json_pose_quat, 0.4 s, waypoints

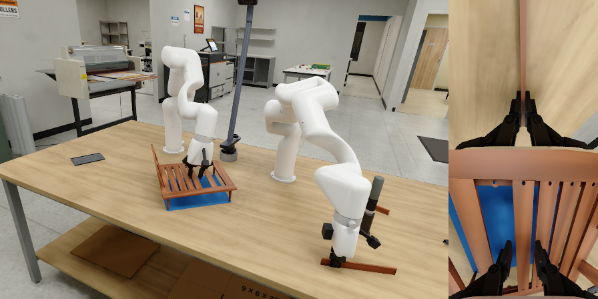R 406 21 99, 13 -13 -98, 67 -72 18, 36. L 566 612 28, 0 0 -100, 95 30 0, 5. Camera 1315 540 646, -85 -37 -38, -42 91 5
{"right": {"position": [0.406, 0.021, 0.099], "rotation": [0.084, 0.926, 0.365, 0.037], "gripper": 0.036}, "left": {"position": [0.566, 0.612, 0.028], "rotation": [0.002, 0.593, 0.805, 0.000], "gripper": 0.005}}

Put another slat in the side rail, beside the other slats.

{"right": {"position": [0.411, 0.018, 0.154], "rotation": [0.047, 0.940, 0.337, 0.019]}, "left": {"position": [0.561, 0.593, 0.080], "rotation": [0.009, 0.619, 0.785, 0.009], "gripper": 0.000}}
